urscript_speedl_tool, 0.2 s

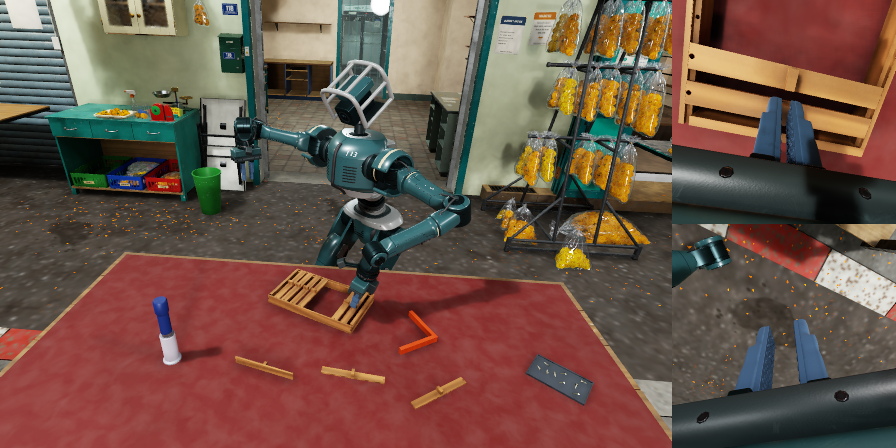R -340 590 1514, 0 100 0, -84 0 -55, 20. L 87 819 1015, -22 97 11, 46 0 89, 7. Base. Camera 1625, 1 47 88, 100 -3 0

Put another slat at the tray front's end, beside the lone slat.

speedl(in_tool([0.000, 0.000, 0.000, 0.00, 0.00, 0.00]), a=5) # right
rq_move(209) # right
speedl(in_tool([0.000, 0.000, 0.000, 0.00, 0.00, 0.00]), a=5) # left
rq_move(207) # left
set_base([0.000, 0.000, 0.00])
